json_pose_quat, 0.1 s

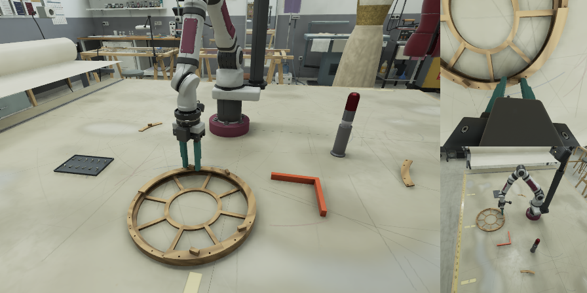R 344 -59 36, 1 -1 -100, -21 -98 1, 31. Camera 882 136 418, -85 -17 -49, -19 98 -1
{"arm": {"position": [0.344, -0.059, 0.036], "rotation": [0.004, 0.994, -0.108, 0.003], "gripper": 0.031}}

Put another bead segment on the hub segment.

{"arm": {"position": [0.344, -0.059, 0.038]}}
